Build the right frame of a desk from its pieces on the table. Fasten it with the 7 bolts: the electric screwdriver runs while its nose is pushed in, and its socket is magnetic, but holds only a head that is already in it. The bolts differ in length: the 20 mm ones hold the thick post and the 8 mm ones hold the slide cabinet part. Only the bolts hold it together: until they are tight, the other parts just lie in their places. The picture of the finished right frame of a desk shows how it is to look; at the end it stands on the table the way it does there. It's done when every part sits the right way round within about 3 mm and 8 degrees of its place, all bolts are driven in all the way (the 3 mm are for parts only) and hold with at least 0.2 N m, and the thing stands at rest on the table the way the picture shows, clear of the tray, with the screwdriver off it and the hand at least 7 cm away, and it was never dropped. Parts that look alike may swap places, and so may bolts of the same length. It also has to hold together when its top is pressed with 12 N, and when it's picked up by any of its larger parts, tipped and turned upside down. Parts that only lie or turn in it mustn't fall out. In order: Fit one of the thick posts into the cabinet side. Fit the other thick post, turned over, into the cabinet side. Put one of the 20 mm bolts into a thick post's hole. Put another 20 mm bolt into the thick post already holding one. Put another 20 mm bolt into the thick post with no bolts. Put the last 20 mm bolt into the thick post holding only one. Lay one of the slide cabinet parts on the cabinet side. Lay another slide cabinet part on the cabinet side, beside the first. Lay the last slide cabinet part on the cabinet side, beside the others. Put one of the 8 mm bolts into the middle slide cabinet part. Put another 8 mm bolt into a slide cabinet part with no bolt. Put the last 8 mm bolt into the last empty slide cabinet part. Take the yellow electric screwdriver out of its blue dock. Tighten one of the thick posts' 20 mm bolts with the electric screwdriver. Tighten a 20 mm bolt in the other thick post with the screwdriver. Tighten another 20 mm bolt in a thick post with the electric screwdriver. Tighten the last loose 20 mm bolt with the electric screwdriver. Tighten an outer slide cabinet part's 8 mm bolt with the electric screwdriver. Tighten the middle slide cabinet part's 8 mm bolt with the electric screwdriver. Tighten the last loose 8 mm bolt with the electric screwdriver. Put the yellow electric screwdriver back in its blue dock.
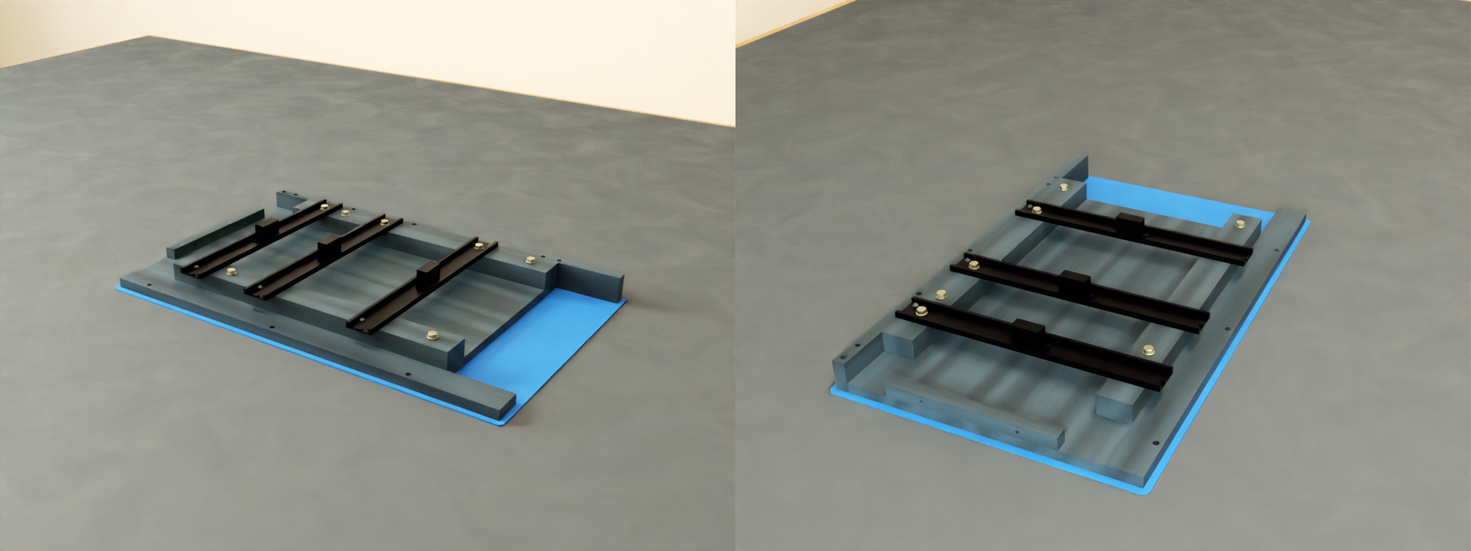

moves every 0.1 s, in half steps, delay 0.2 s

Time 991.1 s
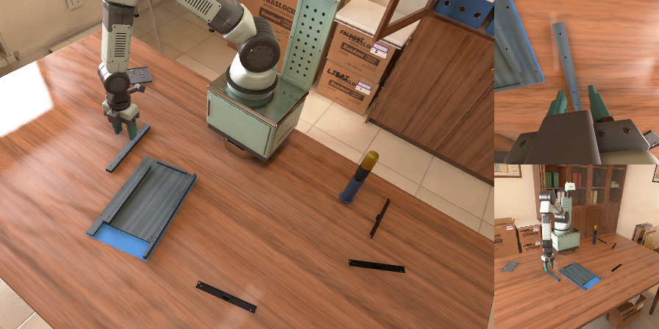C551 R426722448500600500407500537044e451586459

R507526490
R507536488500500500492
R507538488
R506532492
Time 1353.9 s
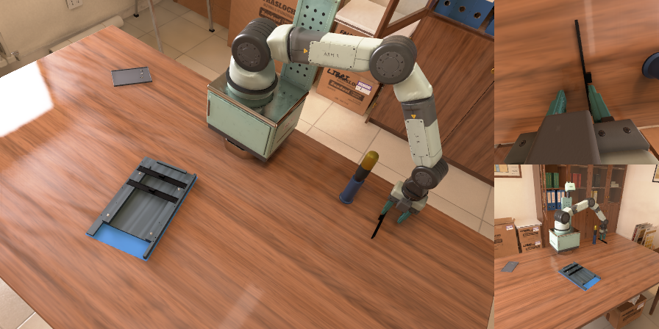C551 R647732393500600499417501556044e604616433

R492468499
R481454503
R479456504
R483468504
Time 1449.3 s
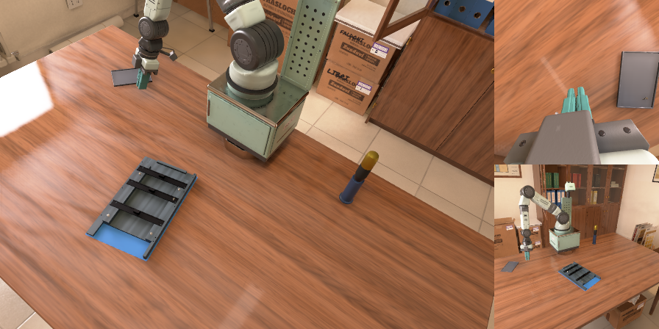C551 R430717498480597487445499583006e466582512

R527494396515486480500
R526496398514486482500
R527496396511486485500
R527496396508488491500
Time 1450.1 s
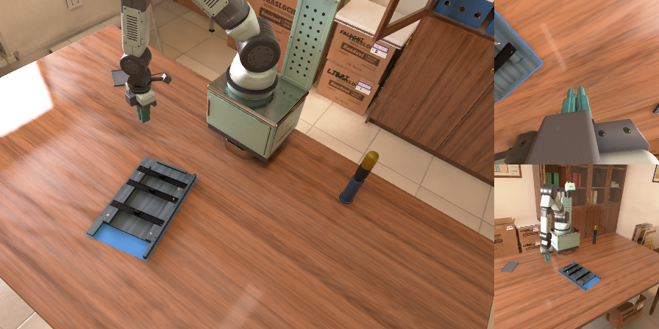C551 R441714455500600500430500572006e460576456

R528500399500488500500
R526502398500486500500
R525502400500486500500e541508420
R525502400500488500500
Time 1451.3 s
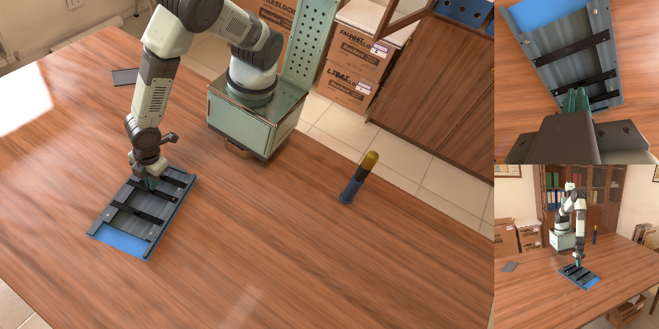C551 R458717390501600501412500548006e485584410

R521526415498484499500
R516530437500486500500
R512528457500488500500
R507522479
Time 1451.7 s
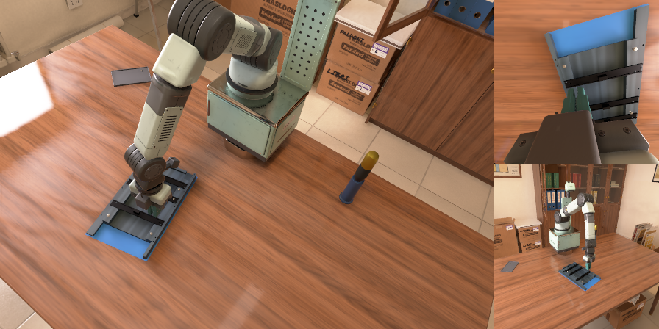C551 R462722373501600502407500538006e490592400

R503516493
hold
hold
hold
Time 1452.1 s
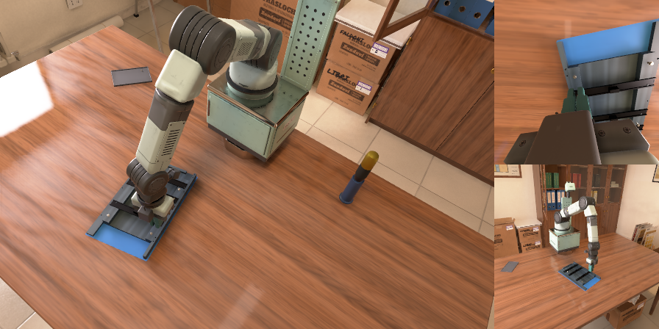C551 R463725370501600501407500535006e490596398

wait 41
R499502502
R501506503
R502510505
R504510506
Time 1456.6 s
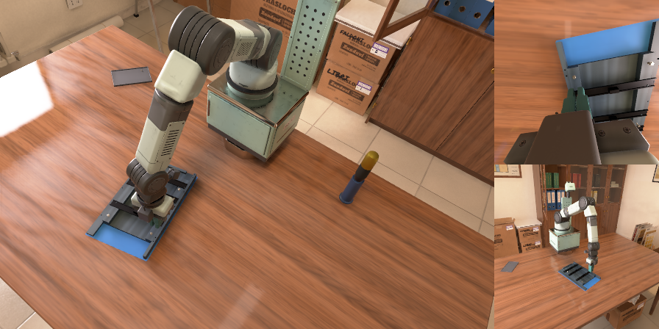C551 R463726370501600501407500536006e490596398

R502508505
R502506501
hold
hold
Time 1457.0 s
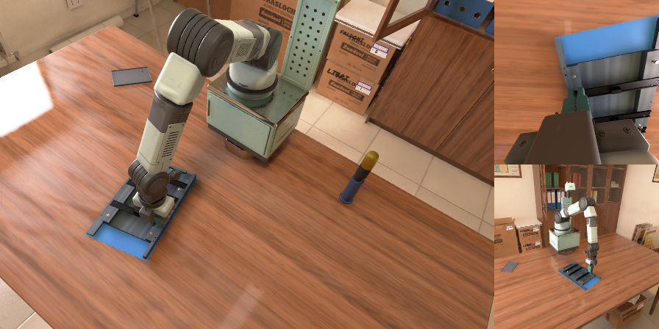C551 R464728371501600501407500536006e489597398

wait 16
R499500502
R497500501
R497500501
hold
hold
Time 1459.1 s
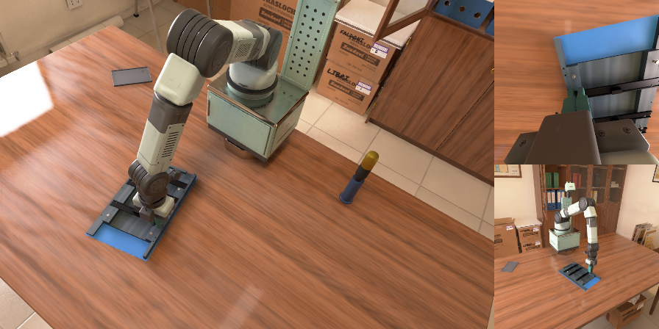C551 R464728371501600501407500536006e489597398

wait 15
R500502500
hold
R500502500
hold
R500502500
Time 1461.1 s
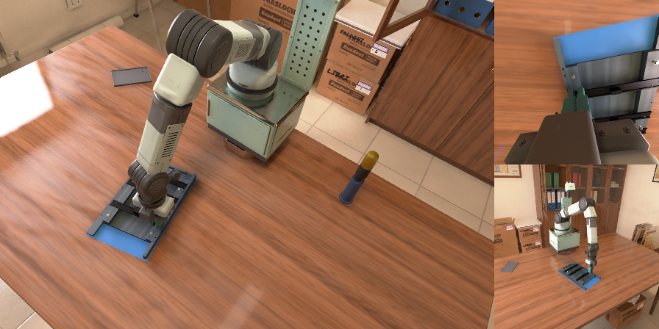C551 R463728371501600501407500536006e489597398

hold
R500502500
R500502500
hold
R500502500
hold
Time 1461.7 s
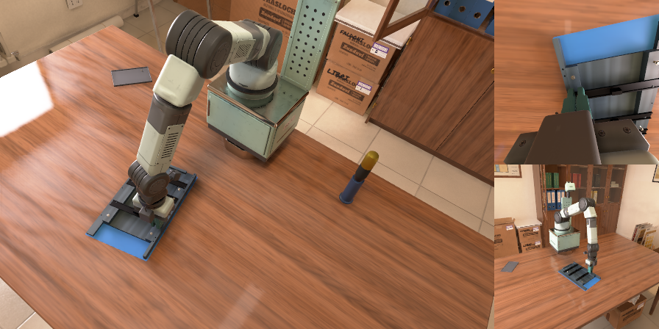C551 R463729371501600501407500536006e489597398

hold
hold
hold
Re491498505
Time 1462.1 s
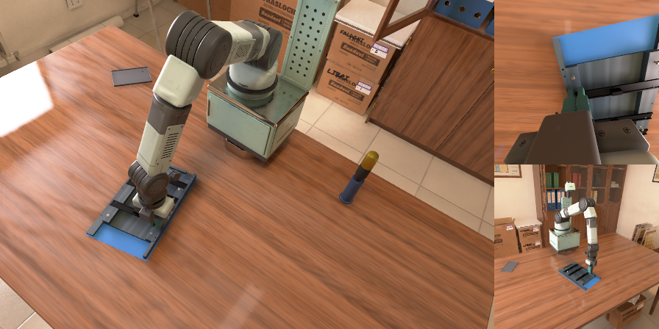C551 R463729371501600501407500536006e489597398

hold
hold
hold
hold
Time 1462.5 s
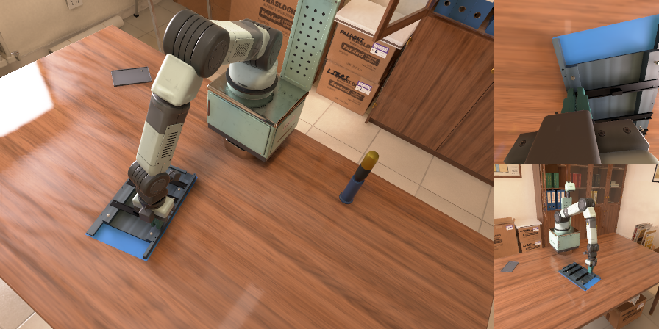C551 R463729371501600501407500536006e487597398

R500502500
hold
R500502500
R500502500
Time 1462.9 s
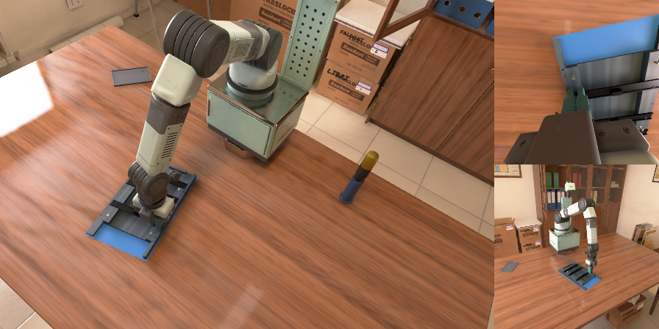C551 R463729371501600501407500536006e487598398

hold
hold
hold
hold
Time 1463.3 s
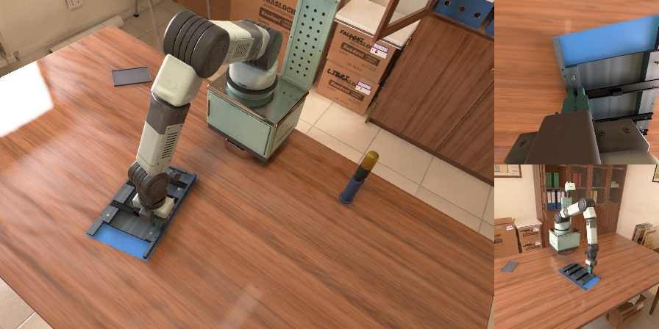C551 R463729371501600501407500536006e487598398

hold
hold
hold
R500502500500498500505
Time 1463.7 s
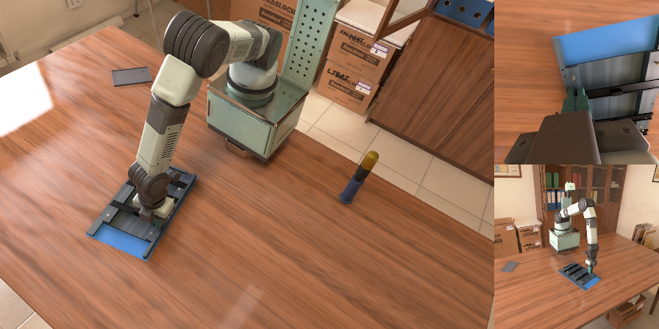C551 R463729371501600501407500536006e487598398

hold
R500502500500500500503
hold
hold
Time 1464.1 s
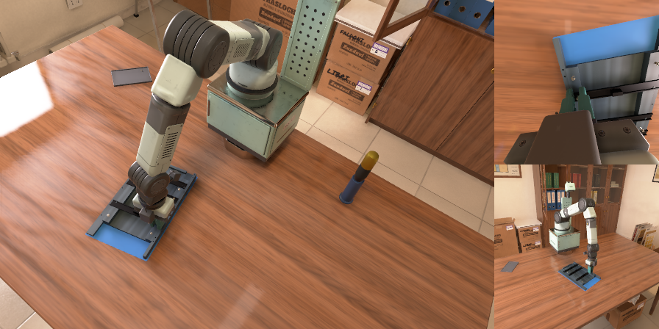C551 R463729371501600501406500535011e487598398

R500502500
hold
hold
R500500500500500500504
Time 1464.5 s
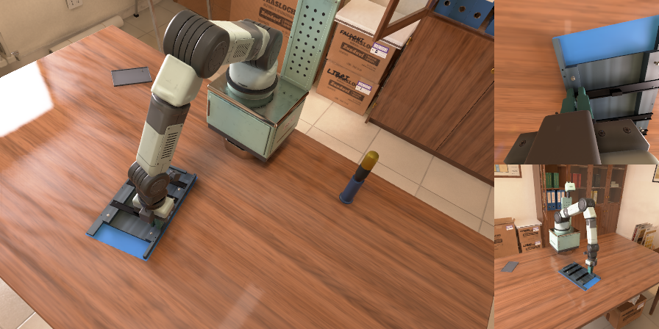C551 R463729371501600501406500535008e487598398

R500496500
R500490500500500500508
R500484500
R500484500
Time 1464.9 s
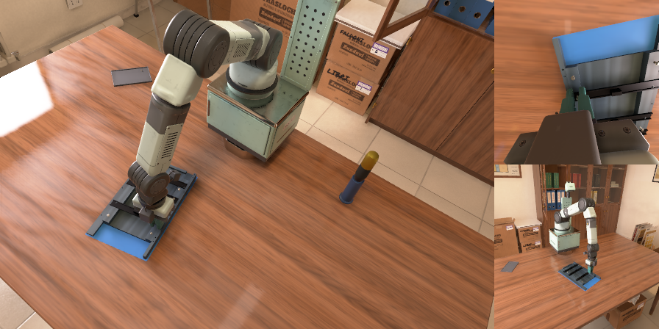C551 R463728371501600501406500535016e488597399

R500486500
R500492500
hold
R500500500500500500505
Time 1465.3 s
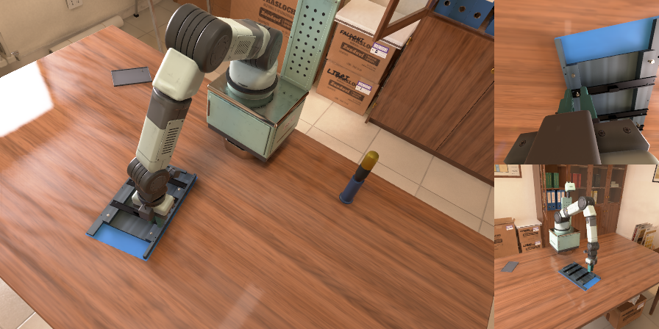C551 R463725371501600501406500535016e489595399

hold
hold
R500500500500500500497
hold
hold
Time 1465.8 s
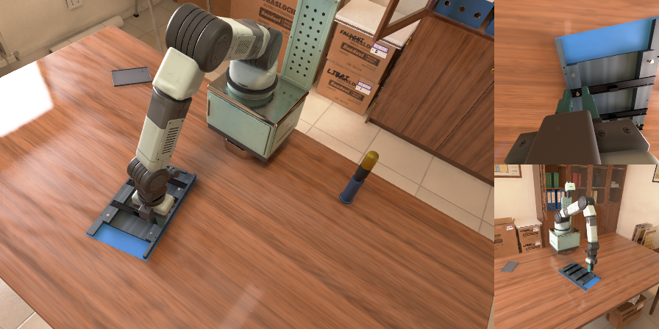C551 R463725371501600501406500535021e489595399

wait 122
R499498502
R499494506500498500500
R496490514497494501500
R491482531497488501500
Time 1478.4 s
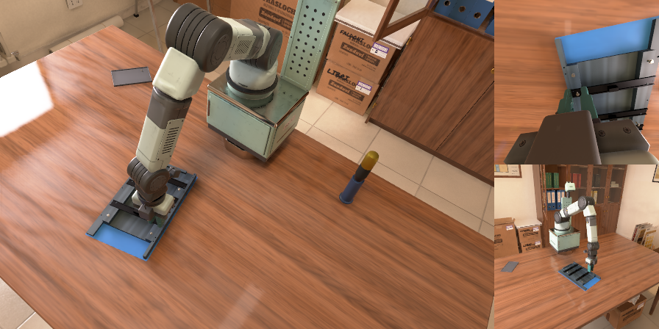C551 R463725371501600501406500535018e488594400

R484474552497482501500
R481474575497478501500
R479476591497478501504
R476480598497478501500
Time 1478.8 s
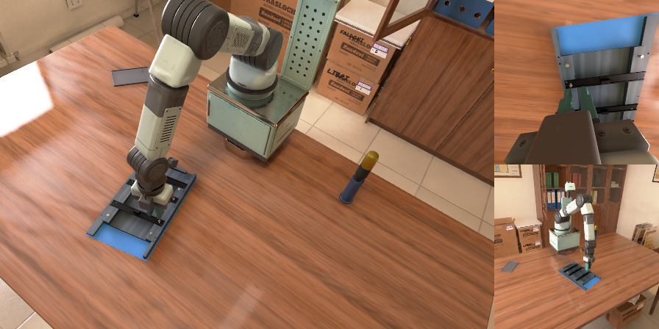C551 R461721380500600499403500525018e484587408

R473484604498478499500
R474488606498480499500
R472490606498480499500
R473492604498482499500
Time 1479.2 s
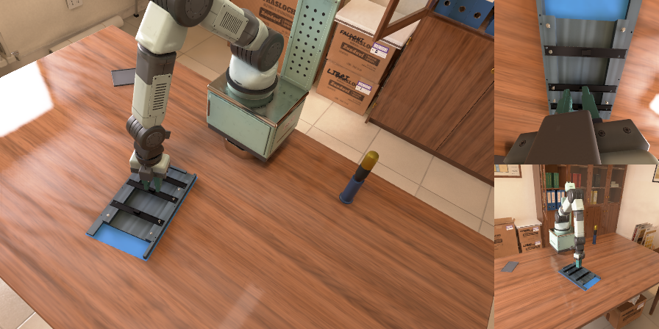C551 R456717401500600497400500509022e473580423

R473494604498482499500
R474494606498482499503
R474494606500482500500
R474496606499482502500
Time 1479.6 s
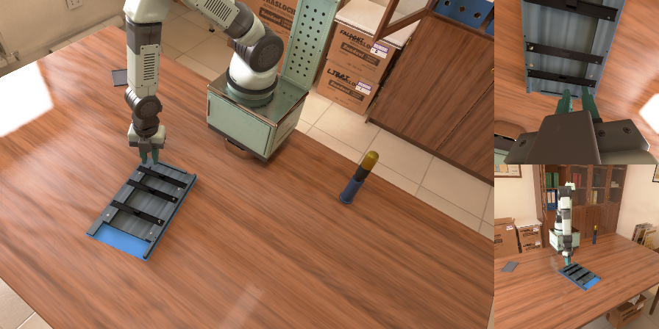C551 R450715423500600495400500496022e464577441

R473498604498482499496
R474498602498484499500
R472498606498482499497
R474498606500482500500
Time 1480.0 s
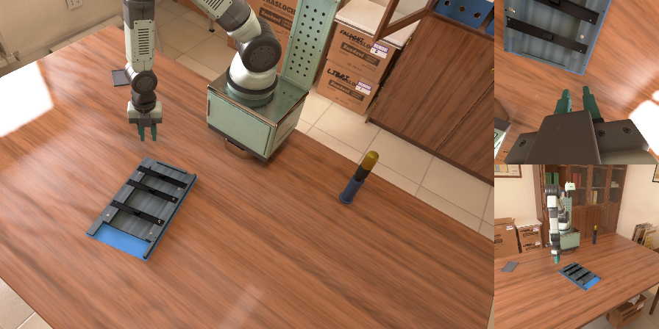C551 R445715445501600494402500483025e458576462

R475498605500482500500
R475500605498484499500
R475502605498484499500
R474502602498482499500
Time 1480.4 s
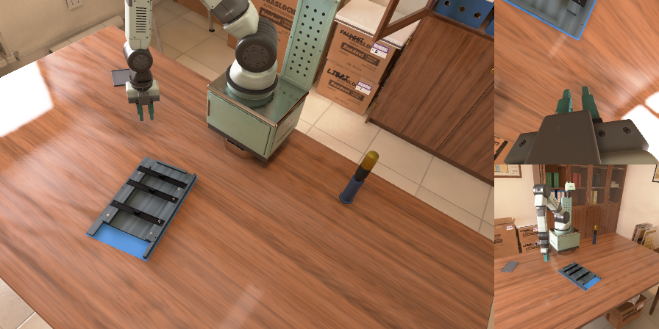C551 R440714467502600493405500470022e458577484

R473502604500482500500
R476504603500482500504
R475504605498482499500
R474504606498482499500
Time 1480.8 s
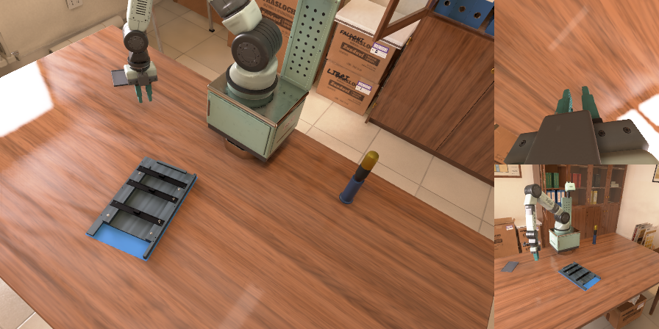C551 R434715489504600493409500458022e462581504

R473504608498482499500
R473506604498482499500
R472508606498480499500
R472510601498480499500
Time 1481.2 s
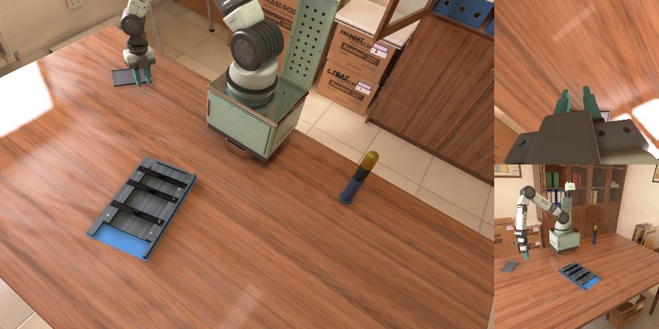C551 R429716512506599492416500446026e468588522

R473514604498480499503
R478518593498478499500
R480524587498476499500
R484528567499480497495
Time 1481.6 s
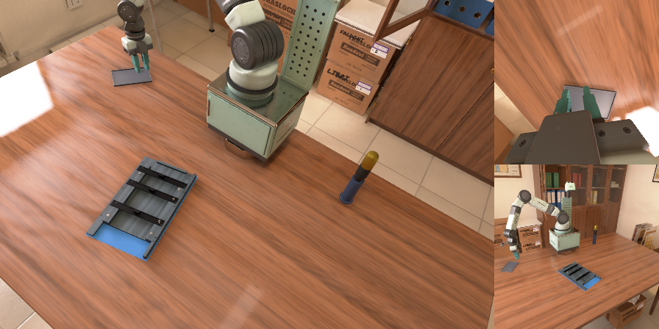C551 R423718533508599491425500434026e472599534

R487530547499486497500
R491526527500490500500
R495518511
R499508502
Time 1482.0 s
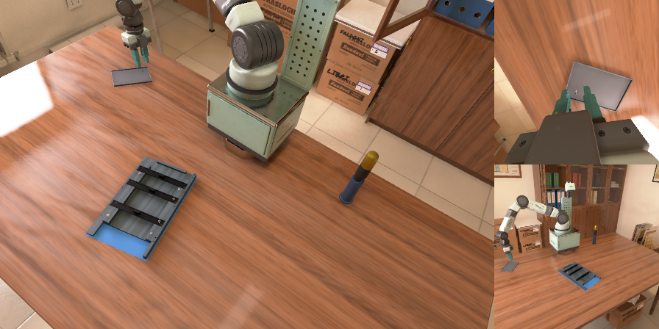C551 R420724546511599491434500425024e471609539

R500504500500500500500
R500500500
hold
hold
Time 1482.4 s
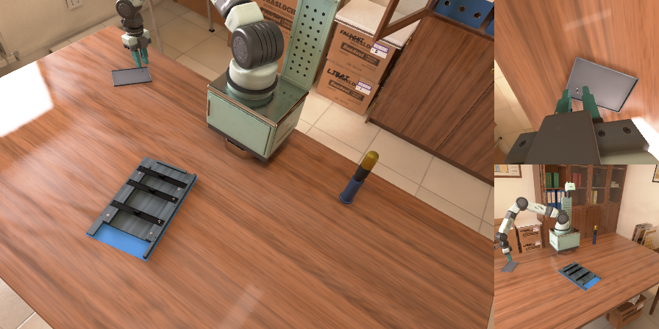C551 R420726547511599491435500424024e471610540

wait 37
R500500500500500500497
R500502500500500500496
R500504500500500500508
R500510500
R500514500
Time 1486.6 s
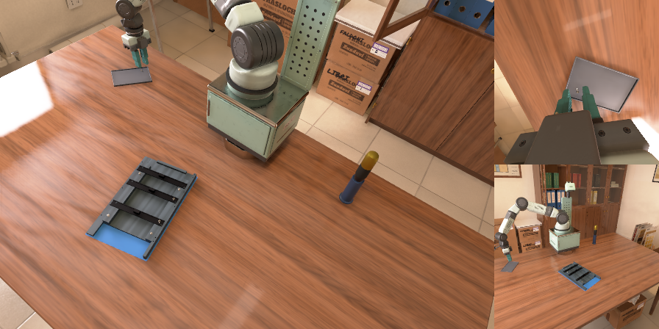C551 R420726547511599491435500424024e470610540

R500518500500500500497
R502518501
R503518499500500500497
R503518499
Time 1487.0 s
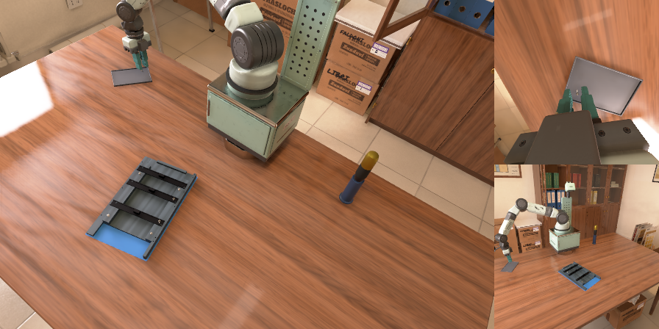C551 R420729547511599491435500424019e470613540

R500518500500500500497
R500514500
R500512500500500500497
R500508500
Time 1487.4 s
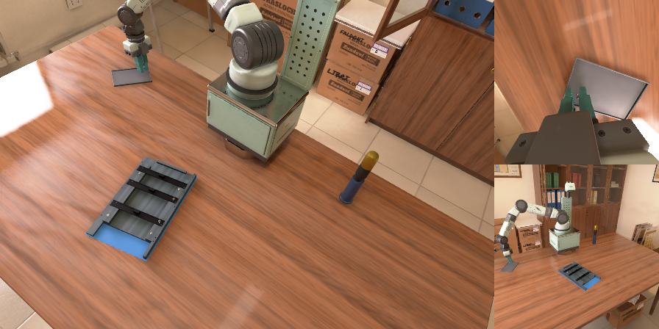C551 R421733547511599491435500424014e469615540

R500506500
hold
R500502500
R500502500500500500497
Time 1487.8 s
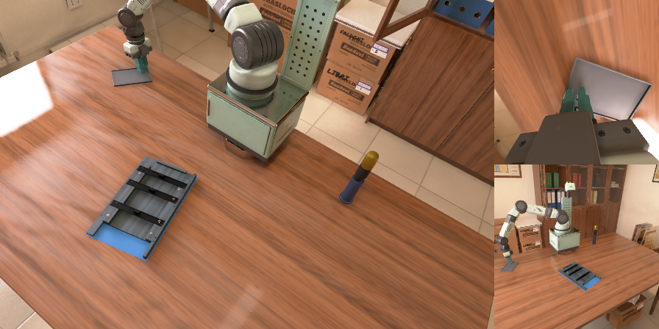C551 R421734547511599491435500424011e468616540

R500500500500500500508
R500500500500500500497
hold
R500500500500500500497
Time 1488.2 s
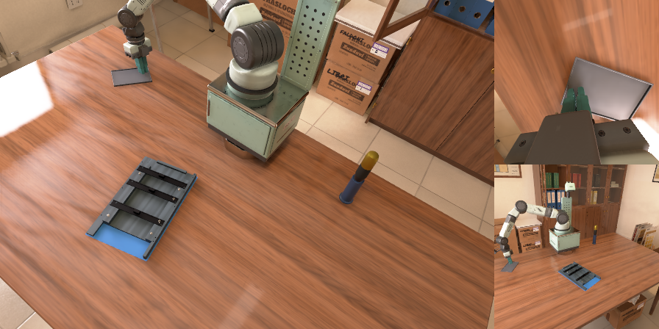C551 R421734547511599491435500424009e468616540

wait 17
R500498500
R500494500500502500500
R498488499500510500500
R499488497500520500500
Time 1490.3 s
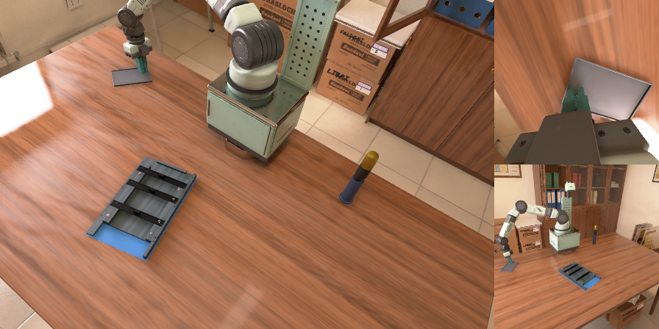C551 R421734547511599491435500424006e469616540

R497492497500534500500
R497496497500548500500
R496498498500556500500
R496500498500558500500
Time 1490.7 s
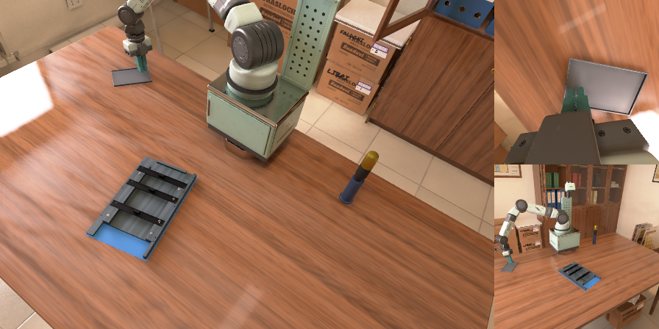C551 R420732546508599489419500441006e469613540

R494500498500560500500
R494500498500558500500
R494500499500558500500
R496500500500556500500
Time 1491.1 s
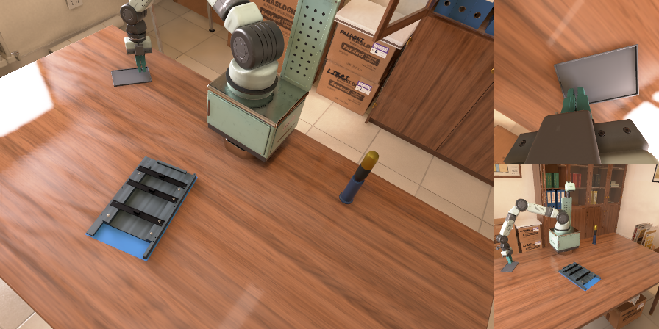C551 R419732546503599486402500480006e468612538

R496502500500548500500
R497506501500536500500
R498510499500520500500
R500512500
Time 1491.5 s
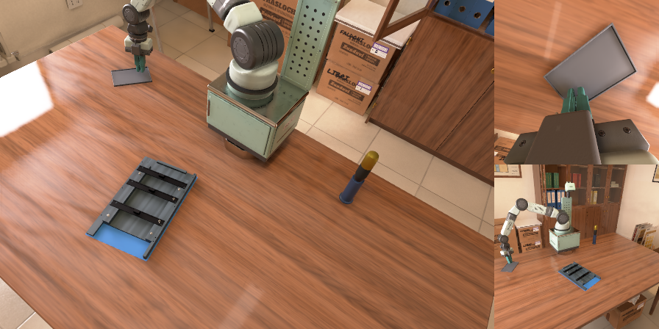C551 R418732546498599486401500515006e467610537

R500508500
R500504500500500500500
hold
hold
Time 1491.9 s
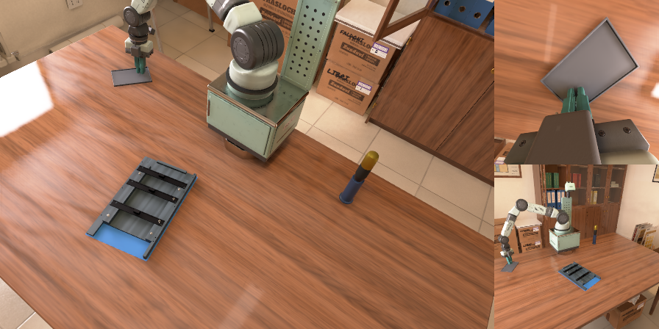C551 R418734546497599486402500518006e467611537

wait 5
R500500500500500500505
hold
R500500500500500500504
hold
hold
hold
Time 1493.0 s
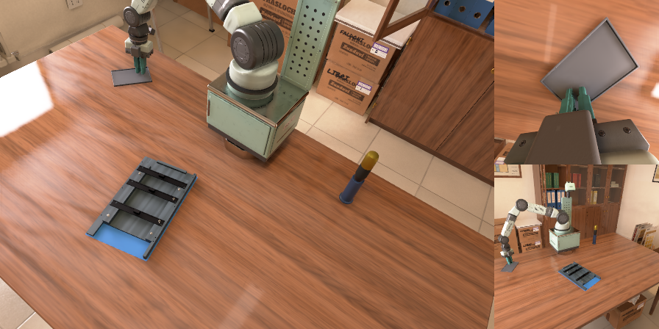C551 R418734546497599486402500518010e467611537

hold
hold
R500500500500500500505
hold
hold
R500500500500500500497
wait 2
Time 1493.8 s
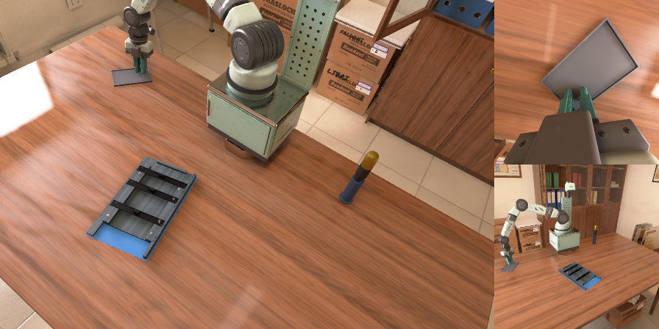C551 R418734546497599486402500518015e467611537

hold
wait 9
R500498500
R499494502
R499482502493500501500
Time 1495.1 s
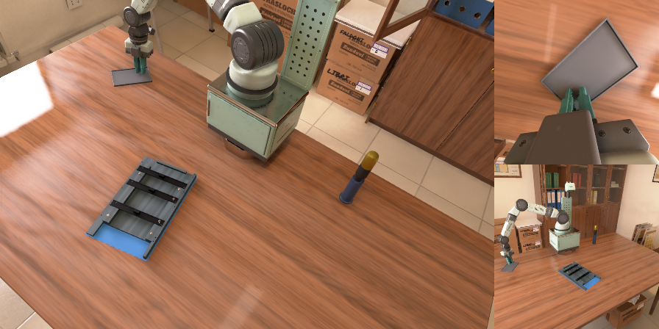C551 R418734546497599486402500518012e467611537

R500470500486500503504
R502462501473500506500
R500456500460500507509
R501458503449500509500
